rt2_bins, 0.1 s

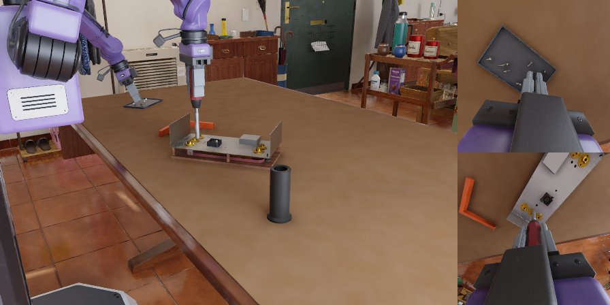R 427 -95 932, 0 1 -100, -4 -100 -1, 28. L 440 511 793, 35 -15 -93, -38 -92 0, 7. Base. Camera -7 -1072 1155, 45 82 -35, 88 -48 -2

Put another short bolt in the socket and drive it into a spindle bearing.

0 128 129 128 128 128 128 255 128 128 128 128 128 128 232 128 128 128
